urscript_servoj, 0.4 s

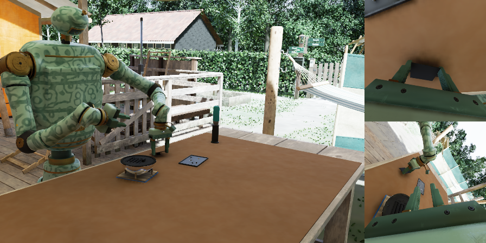R joints 24 5 -17 108 108 -97 -91, 426 28 233, -1 97 -24, 39 22 89, 26. L joints 36 62 -56 114 86 -95 57, 374 318 25, 1 0 -100, -31 -95 0, 66. Torso joints 324. Base. Camera 1446 -935 522, -59 78 -20, 80 60 3
servoj([0.4232, 0.0918, -0.2946, 1.8898, 1.8822, -1.6871, -1.5858]) # right
rq_move(194) # right
servoj([0.6213, 1.0758, -0.9757, 1.9815, 1.4937, -1.6597, 0.9971]) # left
rq_move(101) # left
set_torso([0.324])
set_base([0.000, 0.000, 0.0000])

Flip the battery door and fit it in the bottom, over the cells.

servoj([0.3344, 0.0363, -0.2064, 1.8630, 2.0265, -1.6235, -1.6344]) # right
servoj([0.6249, 1.0735, -0.9770, 1.9806, 1.4967, -1.6660, 1.0005]) # left
rq_move(124) # left
